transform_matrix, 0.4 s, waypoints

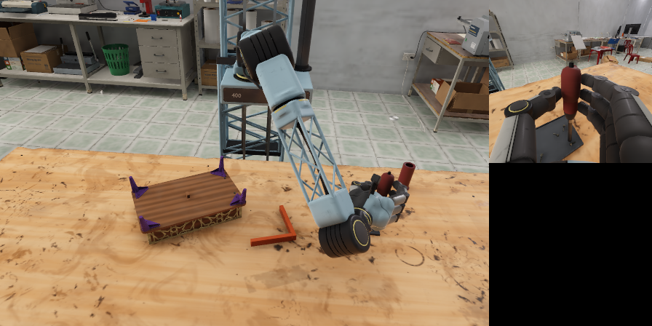R 624 395 139, -82 55 -16, 56 83 -4, 29, tips 0 -27 175, 30 25 178, 0 26 177, -30 24 178. Camera 1359 60 702, -83 -6 -56, -8 100 2
matrix: -0.114 0.561 -0.820 0.624 0.120 0.827 0.549 0.395 0.986 -0.036 -0.162 0.139; gripper: 0.029; thumb: 0.000 -0.027 0.175; index: 0.030 0.025 0.178; middle: 0.000 0.026 0.177; ring: -0.030 0.024 0.178

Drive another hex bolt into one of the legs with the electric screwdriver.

matrix: -0.114 0.561 -0.820 0.627 0.120 0.827 0.549 0.393 0.986 -0.036 -0.162 0.139; gripper: 0.014; thumb: 0.000 -0.007 0.168; index: 0.030 0.014 0.175; middle: 0.000 0.015 0.174; ring: -0.030 0.014 0.174
